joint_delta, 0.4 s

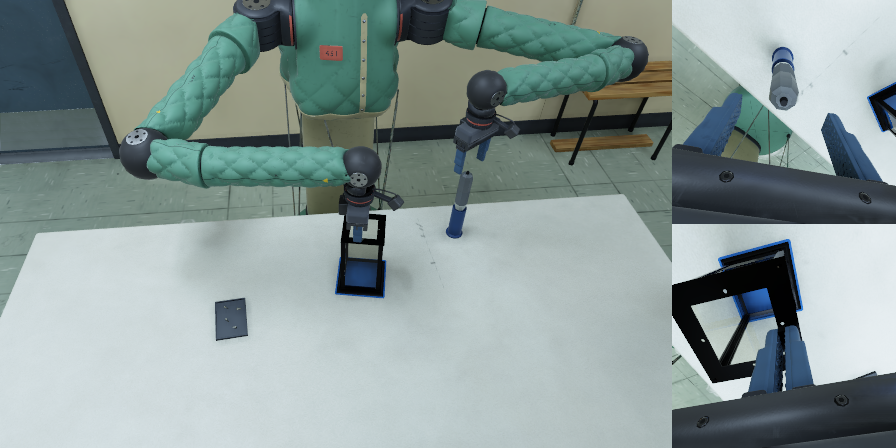R joints 79 32 -81 111 82 -96 -2, 695 -23 204, 0 -1 -100, 98 -19 0, 5. L joints 78 69 -73 138 -89 97 -77, 522 285 264, 1 0 -100, 55 -83 1, 76. Torso joints 663. Base. Camera 1534 -140 1114, -69 5 -72, 8 100 -1

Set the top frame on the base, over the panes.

R499500500499500500500514 B500500500
